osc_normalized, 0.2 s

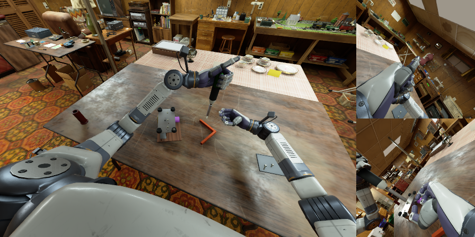R 573 -13 185, -52 85 -4, 85 52 1, 6, tips 17 32 106, 18 63 108, 7 44 74, -10 39 65, -21 39 59. L 540 -21 411, -26 -96 -5, -96 26 -5, 0, tips 65 -95 79, 22 -35 62, 5 -31 63, -11 -29 62, -28 -40 72. Base. Head 22 49. Camera 122 29 652, 60 24 -76, 37 -93 0

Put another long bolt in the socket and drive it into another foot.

[0.030, 0.043, 0.003, -0.131, -0.129, 0.127, 0.86, 0.000, 0.000, 0.000, 0.000, 0.000, 0.000, 0.000, 0.000, 0.000, 0.000, 0.000, 0.000, 0.000, 0.000, 0.000, 0.061, 0.213, -0.017, 0.000, 0.000, 0.000, 1.00, 0.000, 0.000, 0.000, 0.000, 0.000, 0.000, 0.000, 0.000, 0.000, 0.000, 0.000, 0.000, 0.000, 0.000, 0.000, 0.000, 0.000, 0.000, 0.000, 0.000]
